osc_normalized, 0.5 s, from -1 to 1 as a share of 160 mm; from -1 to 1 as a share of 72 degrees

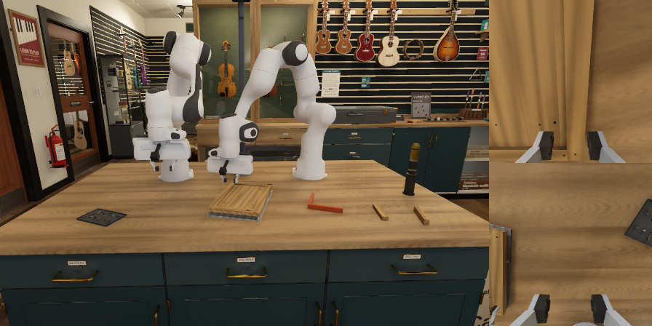R 480 -300 178, 0 0 -100, -1 -100 0, 44. L 316 -62 72, 2 0 -100, -27 -96 0, 35. Camera 1476 -19 463, -97 2 -26, 2 100 -1

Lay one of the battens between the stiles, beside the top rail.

[0.000, -0.001, 0.000, 0.000, 0.000, 0.000, -0.09, 0.234, 0.568, 0.176, -0.003, 0.002, 0.018, 0.04]
